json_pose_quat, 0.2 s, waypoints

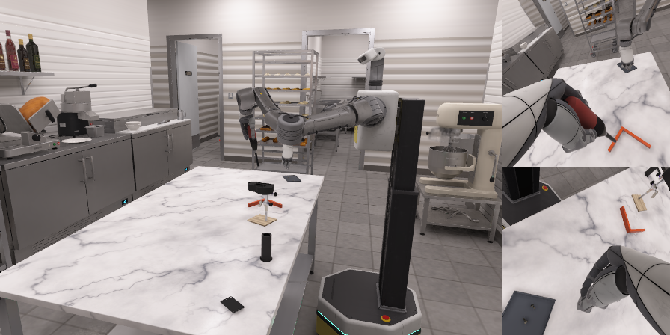R 537 -317 874, 19 -39 -90, -11 90 -41, 0, tips 19 45 122, 20 56 123, 7 48 69, -11 46 61. L 632 161 1142, -21 -5 -98, -50 87 6, 28, tips 16 -32 133, 24 -77 135, 6 -76 135, -11 -72 131. Base. Camera 143 1842 1424, 27 -93 -24, -96 -28 0
{"right": {"position": [0.537, -0.317, 0.874], "rotation": [0.082, -0.075, 0.972, -0.206], "gripper": 0.000, "thumb": [0.019, 0.045, 0.122], "index": [0.020, 0.056, 0.123], "middle": [0.007, 0.048, 0.069], "ring": [-0.011, 0.046, 0.061]}, "left": {"position": [0.632, 0.161, 1.142], "rotation": [0.110, 0.259, -0.959, -0.004], "gripper": 0.028, "thumb": [0.016, -0.032, 0.133], "index": [0.024, -0.077, 0.135], "middle": [0.006, -0.076, 0.135], "ring": [-0.011, -0.072, 0.131]}, "base": [0.000, 0.000, 0.000]}

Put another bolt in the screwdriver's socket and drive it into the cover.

{"right": {"position": [0.550, -0.272, 0.892], "rotation": [0.146, -0.045, 0.958, -0.243], "thumb": [0.019, 0.048, 0.120], "index": [0.020, 0.052, 0.121], "ring": [-0.011, 0.046, 0.062]}, "left": {"position": [0.663, 0.127, 1.130], "rotation": [0.128, 0.260, -0.957, 0.000], "gripper": 0.014, "thumb": [0.019, -0.070, 0.115], "index": [0.022, -0.047, 0.124], "middle": [0.007, -0.064, 0.131]}}
